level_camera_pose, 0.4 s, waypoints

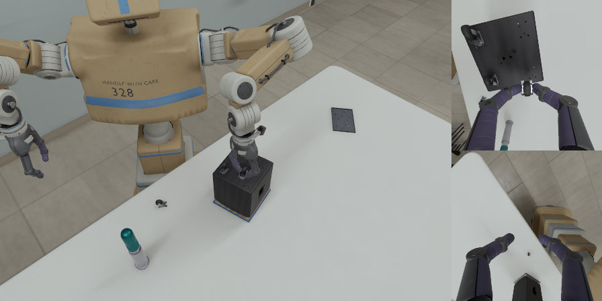R -532 724 571, 0 100 0, -12 0 99, 42, tips 0 -30 146, 0 29 146. L 42 803 602, 3 100 -1, 74 -3 -68, 14, tips 0 16 146, 0 -15 146. Base. Camera 1038, -1 76 65, 100 2 0
R367681393500600500488500599042t500500500i500500500 L510701401503600499574497432014t500500500i500500500 B500500500

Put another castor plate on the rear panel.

R367681393500600500489500599043i500501500 L516707402503600500584497445000t500485494i500522490
